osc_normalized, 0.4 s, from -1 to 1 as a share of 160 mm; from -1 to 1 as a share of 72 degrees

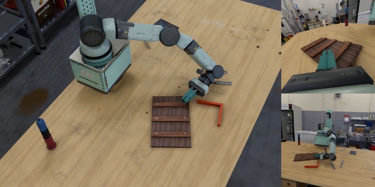R 462 40 52, -29 -94 -16, -96 30 0, 5. Camera 917 -1001 1465, -37 53 -77, 86 51 -6

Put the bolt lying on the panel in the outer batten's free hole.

[0.002, 0.001, -0.027, 0.000, 0.000, 0.000, 0.93]
